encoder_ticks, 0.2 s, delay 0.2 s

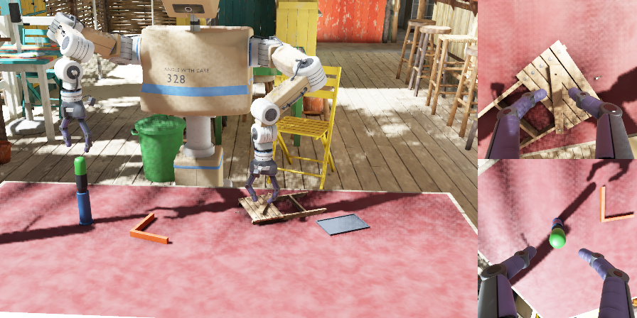R joints 118 26 -124 73 -77 29 73, 474 -315 271, 0 0 -100, 50 87 0, 64, tips 0 -41 146, 0 40 146. L joints 90 31 -118 92 -61 -2 -132, 394 264 66, 0 0 -100, -22 -97 0, 32, tips 0 25 146, 0 -24 147. Torso joints 534. Base. Camera 1936 271 828, -93 -5 -37, -6 100 0
3386,2346,640,2883,1177,2373,2882,64,0,-41,146,0,40,146,3068,2396,705,3098,1350,2022,551,32,0,25,146,0,-24,147,534,0,0,2048

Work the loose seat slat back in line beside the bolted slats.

3386,2347,640,2883,1177,2373,2882,64,0,-41,146,0,41,146,3058,2394,703,3088,1357,2019,547,28,0,21,146,0,-19,146,534,0,0,2048
